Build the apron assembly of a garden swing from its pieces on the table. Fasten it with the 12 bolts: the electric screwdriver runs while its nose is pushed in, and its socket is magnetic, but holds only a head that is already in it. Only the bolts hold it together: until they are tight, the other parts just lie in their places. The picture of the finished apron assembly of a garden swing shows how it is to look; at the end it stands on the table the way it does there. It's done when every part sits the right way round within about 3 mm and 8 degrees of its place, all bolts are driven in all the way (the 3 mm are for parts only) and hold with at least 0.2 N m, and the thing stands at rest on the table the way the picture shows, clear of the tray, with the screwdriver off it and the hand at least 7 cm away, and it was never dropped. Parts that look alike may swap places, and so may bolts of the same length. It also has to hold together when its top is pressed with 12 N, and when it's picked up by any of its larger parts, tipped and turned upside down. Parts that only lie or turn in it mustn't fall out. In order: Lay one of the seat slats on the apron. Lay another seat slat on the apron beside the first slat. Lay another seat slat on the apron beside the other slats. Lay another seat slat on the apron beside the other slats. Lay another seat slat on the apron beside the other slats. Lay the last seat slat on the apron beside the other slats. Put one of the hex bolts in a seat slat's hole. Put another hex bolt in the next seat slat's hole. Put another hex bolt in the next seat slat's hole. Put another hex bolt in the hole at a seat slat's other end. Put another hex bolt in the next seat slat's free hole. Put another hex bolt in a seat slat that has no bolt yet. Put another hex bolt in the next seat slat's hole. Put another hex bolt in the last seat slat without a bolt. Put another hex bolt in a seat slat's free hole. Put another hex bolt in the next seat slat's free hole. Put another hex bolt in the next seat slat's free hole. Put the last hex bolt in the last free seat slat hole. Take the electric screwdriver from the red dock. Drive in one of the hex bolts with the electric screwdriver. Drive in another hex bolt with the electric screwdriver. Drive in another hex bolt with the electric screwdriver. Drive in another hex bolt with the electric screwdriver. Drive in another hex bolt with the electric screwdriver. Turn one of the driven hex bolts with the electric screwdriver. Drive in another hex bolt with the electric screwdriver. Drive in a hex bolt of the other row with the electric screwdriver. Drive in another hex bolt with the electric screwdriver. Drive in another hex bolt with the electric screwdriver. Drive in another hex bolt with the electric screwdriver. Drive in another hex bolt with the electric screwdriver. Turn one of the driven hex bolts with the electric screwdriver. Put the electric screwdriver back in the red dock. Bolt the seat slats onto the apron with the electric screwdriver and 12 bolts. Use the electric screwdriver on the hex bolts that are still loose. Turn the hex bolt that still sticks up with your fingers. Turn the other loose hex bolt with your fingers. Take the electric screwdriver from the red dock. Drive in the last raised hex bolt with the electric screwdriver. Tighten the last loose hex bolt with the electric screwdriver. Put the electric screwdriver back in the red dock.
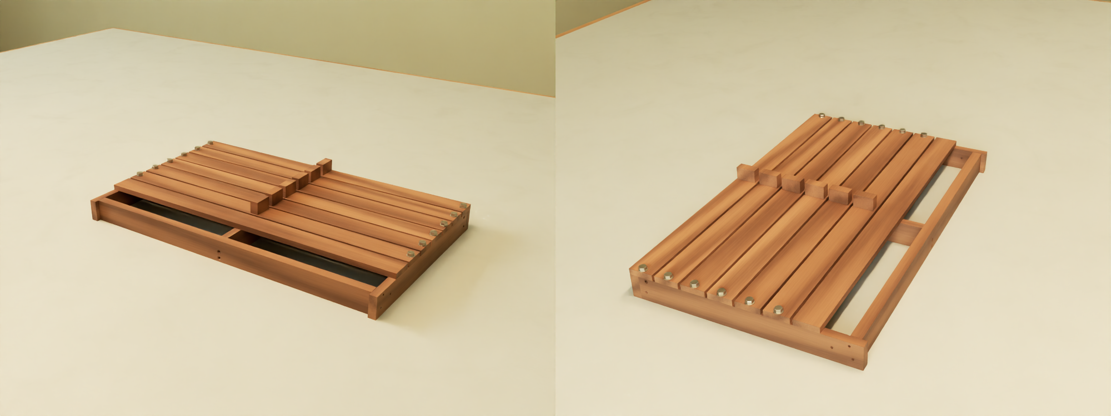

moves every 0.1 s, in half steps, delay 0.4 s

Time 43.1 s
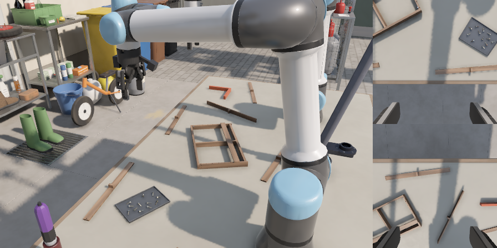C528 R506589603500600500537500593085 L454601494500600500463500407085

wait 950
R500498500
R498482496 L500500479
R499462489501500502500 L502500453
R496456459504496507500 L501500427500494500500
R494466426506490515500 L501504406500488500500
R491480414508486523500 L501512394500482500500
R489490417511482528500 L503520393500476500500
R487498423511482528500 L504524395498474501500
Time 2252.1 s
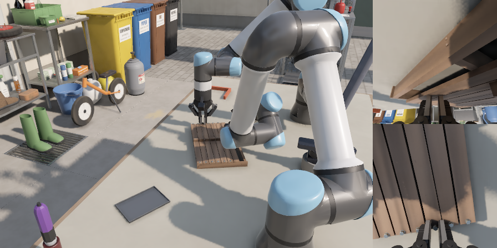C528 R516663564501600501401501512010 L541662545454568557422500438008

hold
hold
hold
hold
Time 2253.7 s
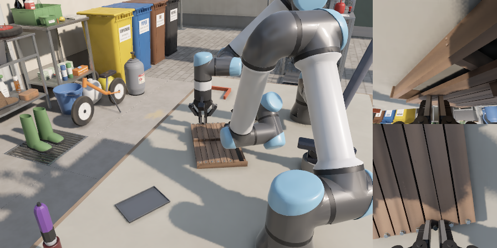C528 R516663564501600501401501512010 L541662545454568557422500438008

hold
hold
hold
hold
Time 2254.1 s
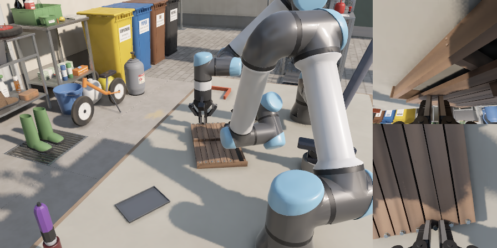C528 R516663564501600501401501512010 L541662545454568557422500438008

hold
hold
hold
hold
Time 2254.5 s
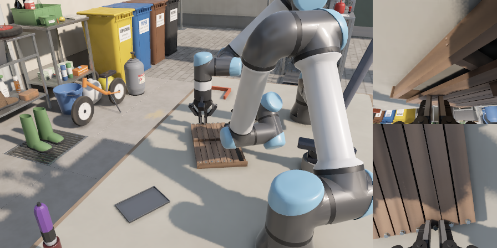C528 R516663564501600501401501512010 L541662545454568557422500438008

hold
hold
hold
hold
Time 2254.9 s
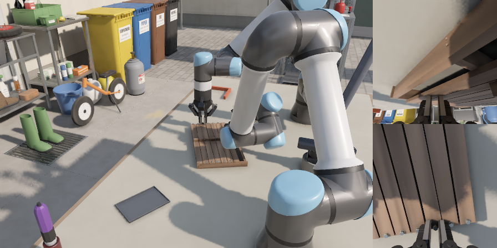C528 R516663564501600501401501512010 L541662545454568557422500438008

hold
R500498500
R499496498
hold
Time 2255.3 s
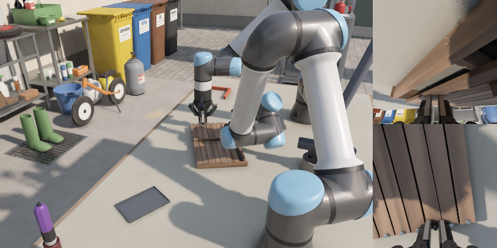C528 R516663564501600501401501512010 L541662545454568557422500438008

R500500500500500500490
hold
hold
hold
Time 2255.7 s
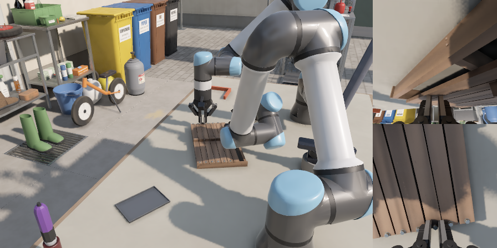C528 R516662564501600501401501512010 L541662545454568557422500438008

hold
hold
hold
hold
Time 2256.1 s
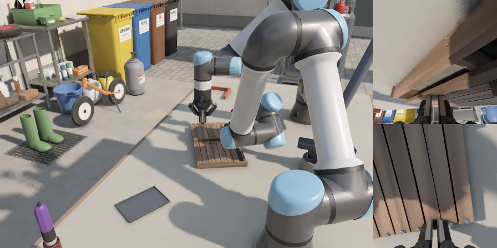C528 R516662564501600500401501512006 L541662545454568557422500438008

hold
hold
hold
hold
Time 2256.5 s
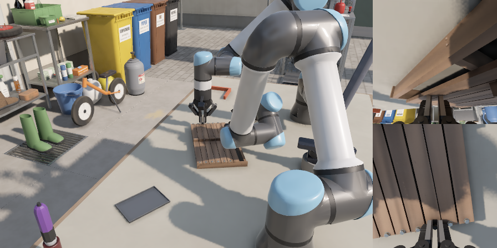C528 R516662564501600500401501512006 L541662545454568557422500438008

hold
hold
hold
hold
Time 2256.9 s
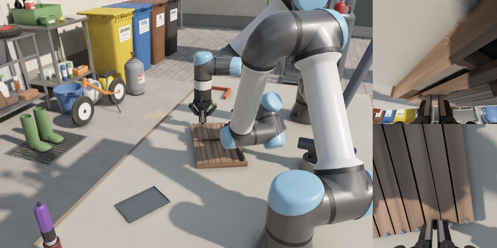C528 R516662564501600500401501512006 L541662545454568557422500438008

hold
hold
hold
hold
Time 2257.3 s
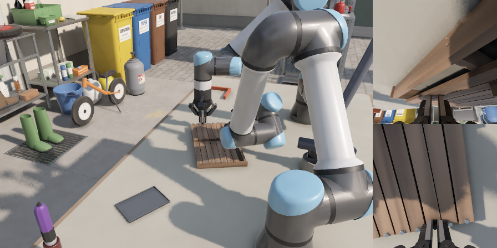C528 R516662564501600500401501512006 L541662545454568557422500438008

hold
hold
hold
hold
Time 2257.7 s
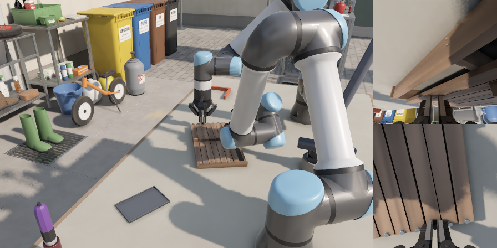C528 R516662564501600500401501512006 L541662545454568557422500438008

hold
hold
hold
hold
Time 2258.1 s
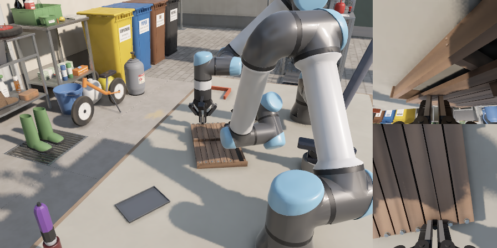C528 R516662564501600500401501512006 L541662545454568557422500438008

hold
hold
hold
hold
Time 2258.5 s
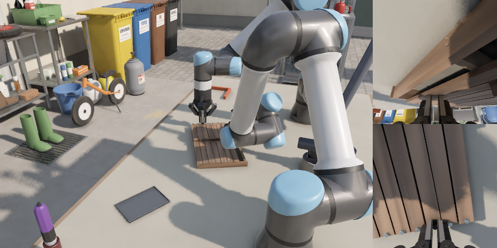C528 R516662564501600500401501512006 L541662545454568557422500438008

hold
R502502504
hold
hold
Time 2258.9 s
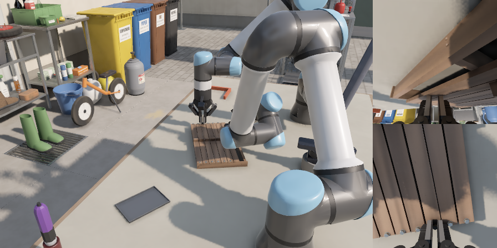C528 R516662564501600500401501512006 L541662545454568557422500438008

hold
hold
hold
hold
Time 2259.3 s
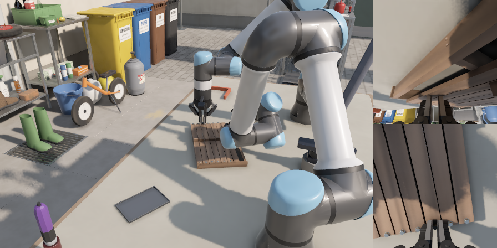C528 R516662564501600500401501512006 L541662545454568557422500438008

hold
hold
hold
hold
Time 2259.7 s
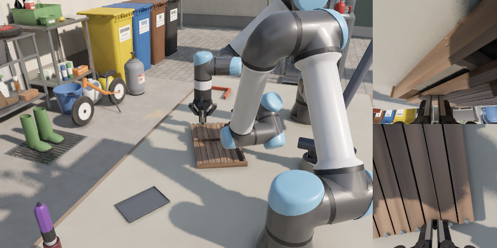C528 R516662564501600500401501512006 L541662545454568557422500438008

hold
hold
hold
hold
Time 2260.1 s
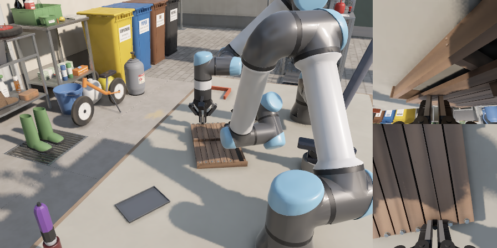C528 R516662564501600500401501512006 L541662545454568557422500438008

hold
hold
hold
hold
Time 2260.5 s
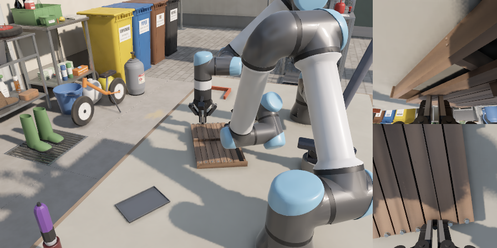C528 R516662564501600500401501512006 L541662545454568557422500438008

hold
hold
hold
hold
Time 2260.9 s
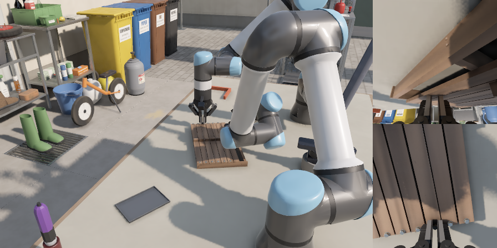C528 R516662564501600500401501512006 L541662545454568557422500438008

hold
hold
hold
hold
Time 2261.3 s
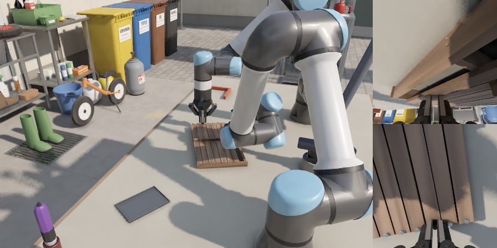C528 R516662564501600500401501512006 L541662545454568557422500438008

hold
hold
hold
hold
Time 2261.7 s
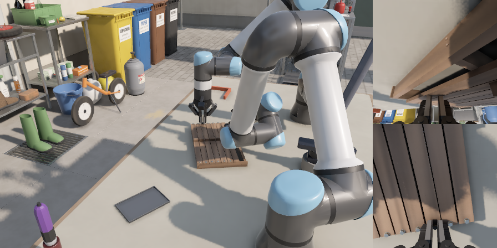C528 R516662564501600500401501512006 L541662545454568557422500438008

hold
hold
hold
hold
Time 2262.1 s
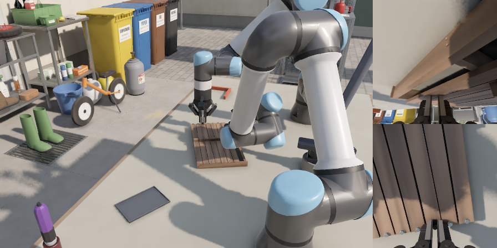C528 R516662564501600500401501512006 L541662545454568557422500438008

hold
hold
hold
hold
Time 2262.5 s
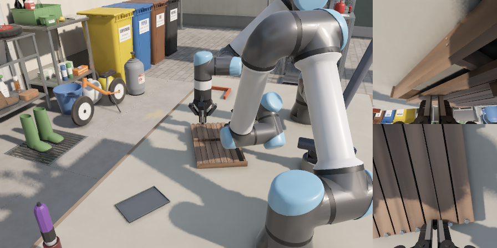C528 R516662564501600500401501512006 L541662545454568557422500438008

hold
hold
hold
hold
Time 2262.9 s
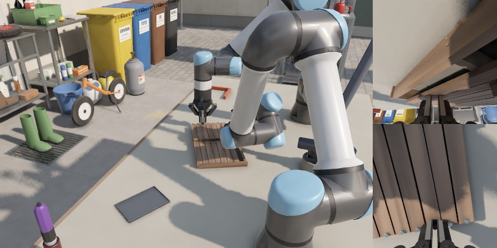C528 R516662564501600500401501512006 L541662545454568557422500438008

hold
hold
hold
hold
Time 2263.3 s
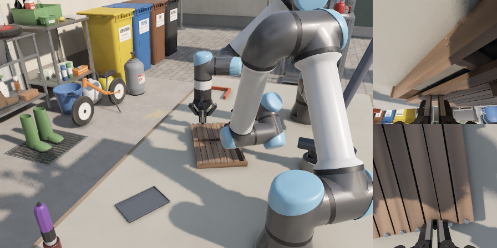C528 R516662564501600500401501512006 L541662545454568557422500438008

hold
hold
hold
hold
